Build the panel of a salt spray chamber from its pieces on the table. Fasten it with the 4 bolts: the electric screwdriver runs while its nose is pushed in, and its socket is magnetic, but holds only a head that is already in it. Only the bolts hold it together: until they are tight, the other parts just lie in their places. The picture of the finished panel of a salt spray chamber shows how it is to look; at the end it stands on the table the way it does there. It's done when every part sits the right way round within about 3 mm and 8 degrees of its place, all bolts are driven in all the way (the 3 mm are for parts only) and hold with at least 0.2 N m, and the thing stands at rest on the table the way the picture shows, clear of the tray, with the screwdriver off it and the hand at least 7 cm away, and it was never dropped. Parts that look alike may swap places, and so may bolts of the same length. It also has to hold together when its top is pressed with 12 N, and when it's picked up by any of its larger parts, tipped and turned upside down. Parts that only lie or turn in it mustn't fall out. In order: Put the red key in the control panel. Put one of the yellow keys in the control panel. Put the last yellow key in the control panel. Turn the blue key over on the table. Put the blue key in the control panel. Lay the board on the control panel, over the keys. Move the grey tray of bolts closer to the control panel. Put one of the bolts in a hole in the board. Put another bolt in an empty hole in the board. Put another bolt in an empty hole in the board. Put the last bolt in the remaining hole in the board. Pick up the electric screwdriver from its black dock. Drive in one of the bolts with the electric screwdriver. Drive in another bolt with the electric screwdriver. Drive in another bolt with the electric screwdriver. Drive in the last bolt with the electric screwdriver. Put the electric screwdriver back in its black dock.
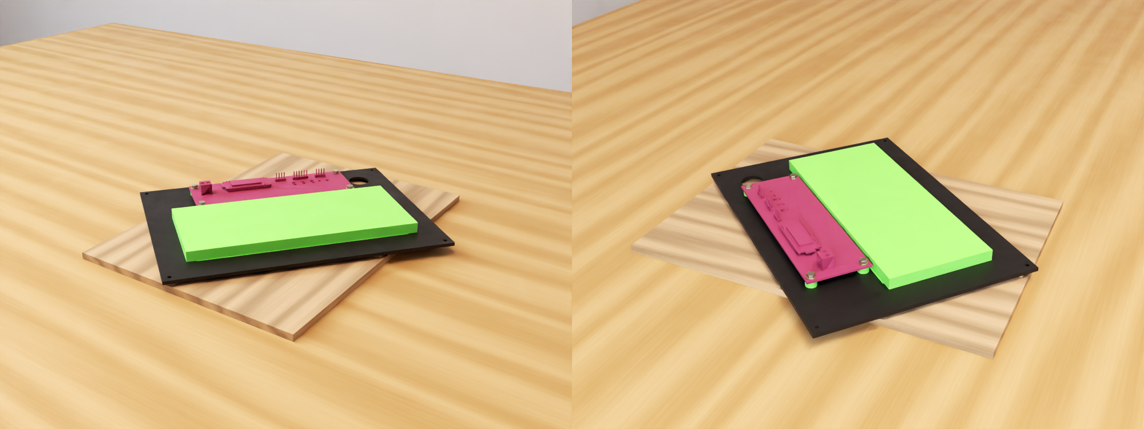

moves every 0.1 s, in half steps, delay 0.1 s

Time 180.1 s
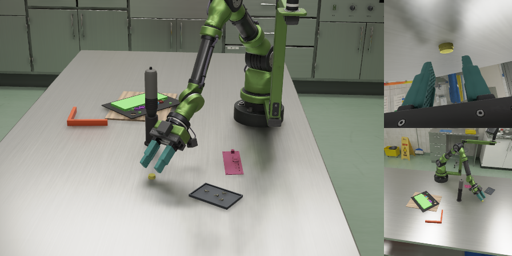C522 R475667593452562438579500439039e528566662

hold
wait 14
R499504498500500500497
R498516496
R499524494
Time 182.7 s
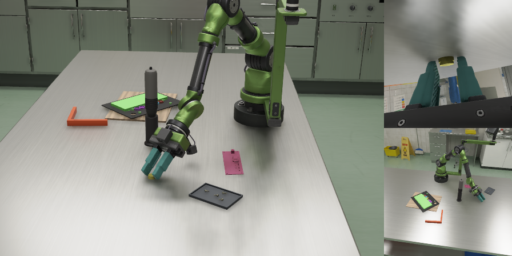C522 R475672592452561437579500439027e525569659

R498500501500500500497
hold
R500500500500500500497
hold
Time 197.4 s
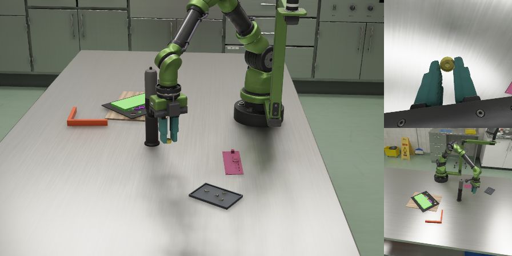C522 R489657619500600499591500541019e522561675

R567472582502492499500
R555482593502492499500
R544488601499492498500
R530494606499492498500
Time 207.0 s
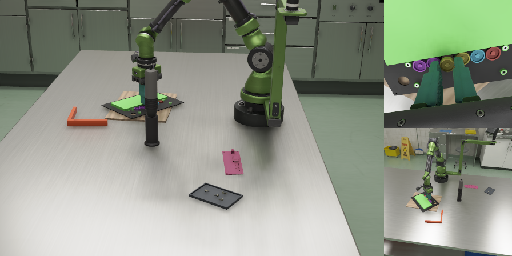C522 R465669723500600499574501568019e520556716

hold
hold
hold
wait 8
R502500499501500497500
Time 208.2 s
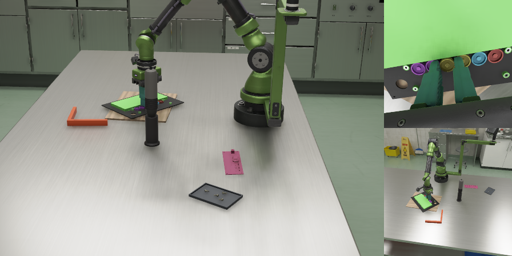C522 R465670723500600499574501568019e519557716

hold
R500504500
hold
R500504500
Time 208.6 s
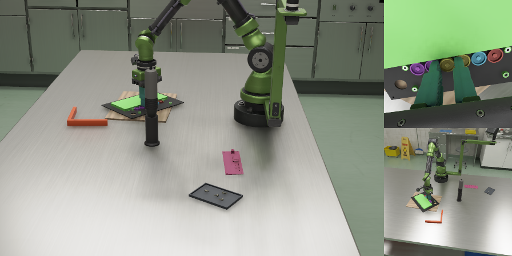C522 R465671723501600500574499568019e518557716

R500502500500500500507
hold
hold
hold
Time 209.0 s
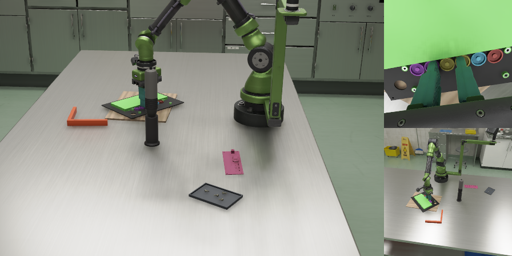C522 R465671723501600500574499568025e518557716

hold
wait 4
Re502502521
hold
hold
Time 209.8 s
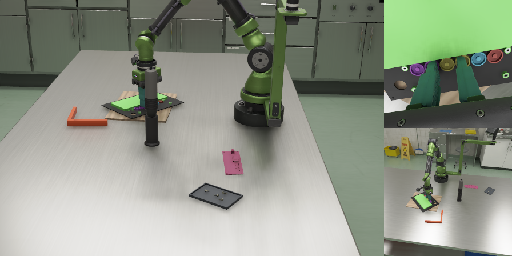C522 R465671723501600500574499568026e518557717

hold
hold
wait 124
R502486495500502500500
R506468486500504500503
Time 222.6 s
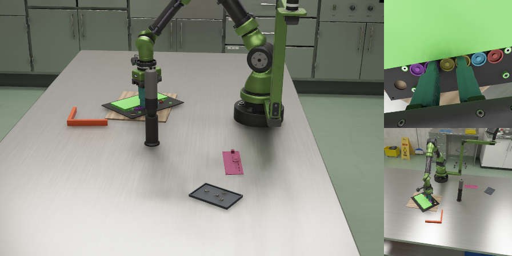C522 R465671723501600500574499568026e519557718

R517460464499508498500
R527462439499512498500
R535472419502512499500
R539482410502512499500
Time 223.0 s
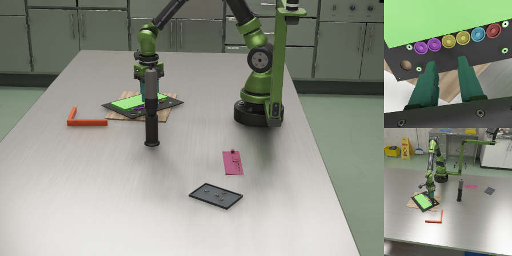C522 R469663716502600499577499563029e525553714

R542490408500516500500
R544492407500518500500
R546494406499518498500
R546496406499518498500
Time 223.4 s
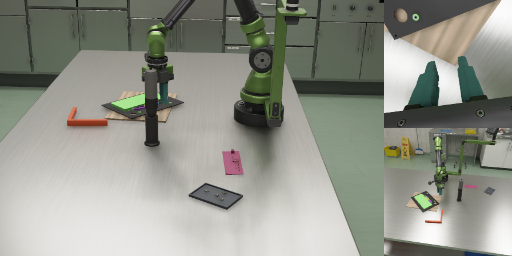C522 R477660696501600500584499554029e532549706

R549498407499520498500
R550498406500520500500
R552500410501522497500
R552500410501522497500
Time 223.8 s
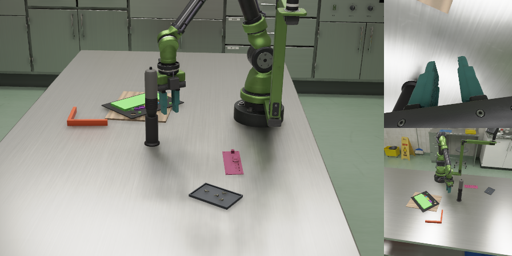C522 R486660678502600500590498543029e536548700

R555500411499520498500
R560500412500520500500
R565500417500520500500
R568502418499520498500
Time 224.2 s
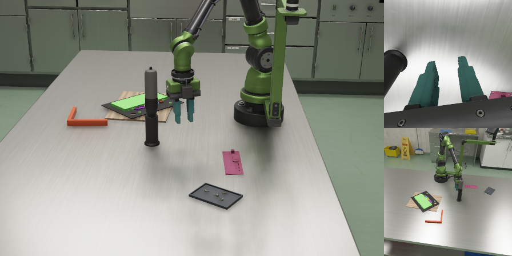C522 R499660656503600501596497527029e538548694

R569506421499520498500
R572508426499520498500
R577510431499518498500
R580512436499514498500
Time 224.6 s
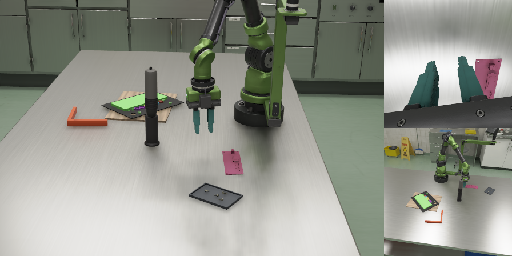C522 R514661639504600500599496513029e539549687

R575514445500512500500
R566518454500510500500
R550520467499508498500
R532518479499506498500
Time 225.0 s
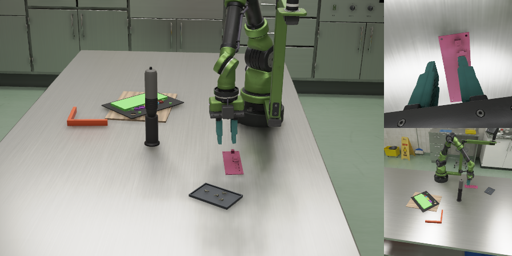C522 R530664626504600500600496503029e541551679

R516516487498504501500
R506514495498504501500e491506491
R504510498
R502506499
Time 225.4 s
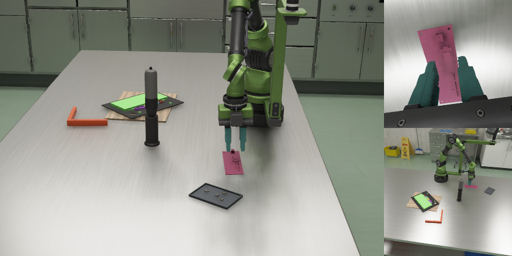C522 R535667623504600500600496500029e540552675

hold
hold
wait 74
R500502500500500500497
R499510503
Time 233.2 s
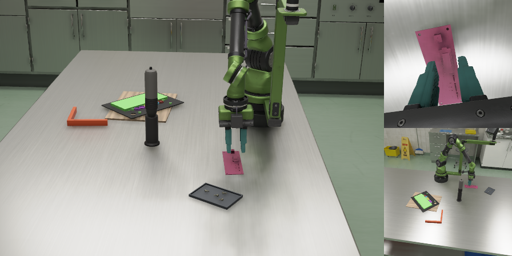C522 R535668623504600499600496499029e539553675

R498520505
R498522505
R499522503
R498516501501498502500
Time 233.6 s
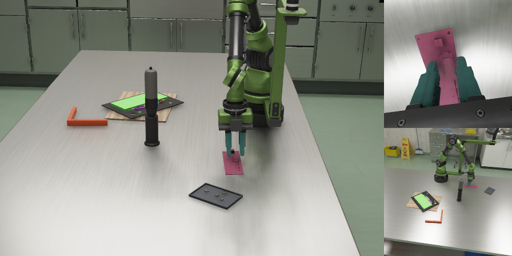C522 R535672624504600499600496499026e538554673

R500510500501498502497
R500504500500500500500
R500502500500500500497
R500500500500500500500
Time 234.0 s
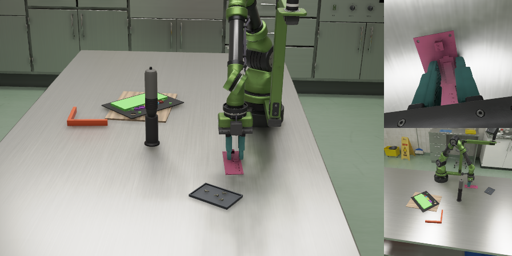C522 R535674624504600500600496500023e538555671

R500500500500500500497
hold
R500502500500500500497
hold
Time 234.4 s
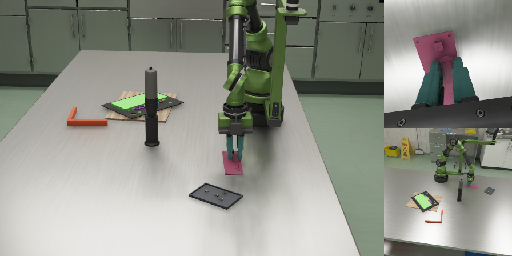C522 R535674624504600500600496500017e538555671

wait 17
R498486501
R494464501500502500500
R476442501500506500500
R453432504500510500500
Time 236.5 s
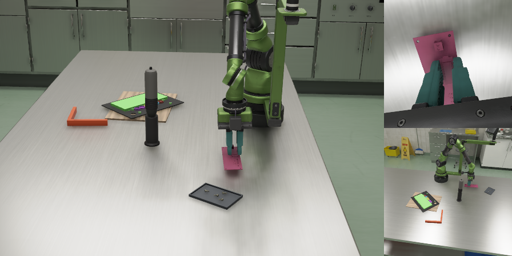C522 R534670624504600500600496499017e539553674

R431436506500512500500
R416450508500512500500
R410462517500514500500
R414468534501518502500
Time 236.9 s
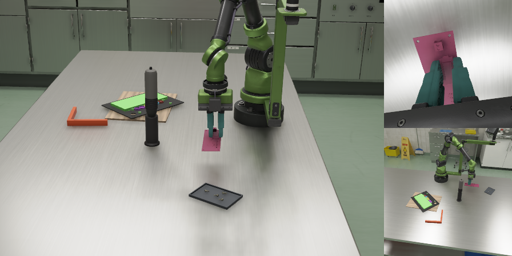C522 R518656626504600499599496490017e539550682

R432474556501522502500
R455482578501524502500
R480490592500522500500
R499496598500520500500
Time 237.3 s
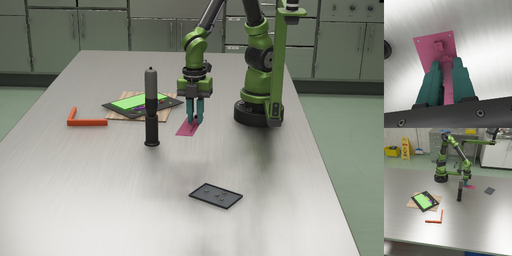C522 R506651640503600499597497474017e540548689

R504500599501520502500
R498500600501522502500
R485500600503522501500
R474500597503522501500
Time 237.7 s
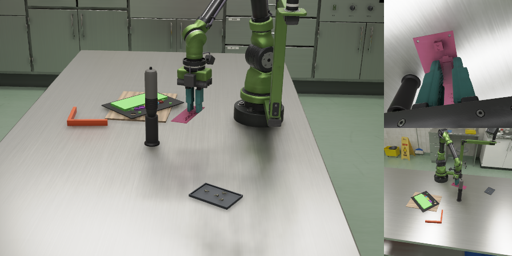C522 R506651658502600498592498461017e551544698

R463502594503520501500
R452502590500520500500
R449504588500518500500
R448506586503518501500
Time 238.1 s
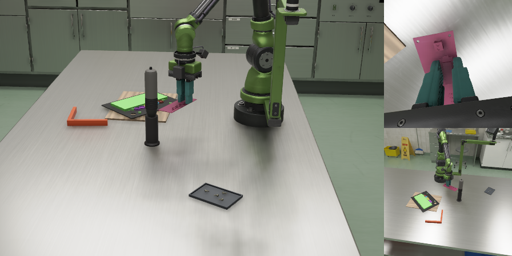C522 R497651681501600498584498446017e553544702

R449510585503518501500
R453514587503516501500
R457520590501514502500
R459524591501514502500
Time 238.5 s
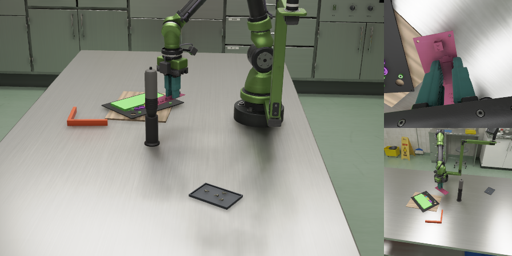C522 R487654700501600499577499436017e546545704

R464530586501512502500
R469536579503510501500
R476536562502510499500
R484532542500508500500
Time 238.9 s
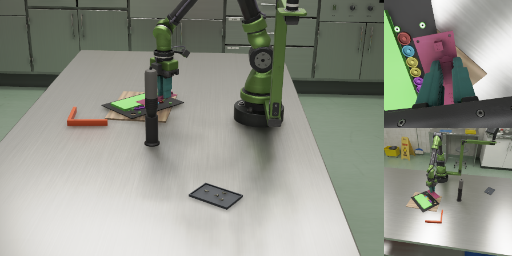C522 R480661718501600500570499429017e535548707

R491526522
R496518509501502502500
R499512503
R501508502
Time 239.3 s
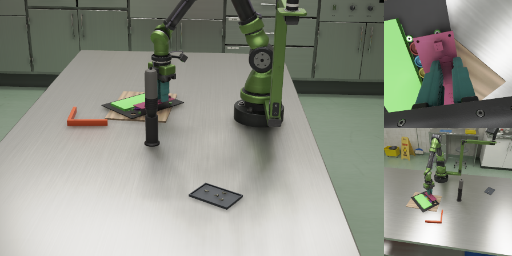C522 R478666723500600499568499427017e528551710

hold
hold
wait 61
R498502501
R492506506
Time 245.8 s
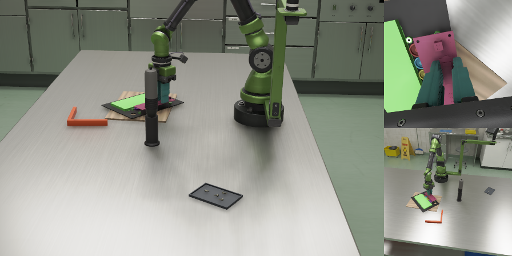C522 R478667723500600500568500427017e528551710

R489508513503500501500
R487510514
R489512510
R494510505
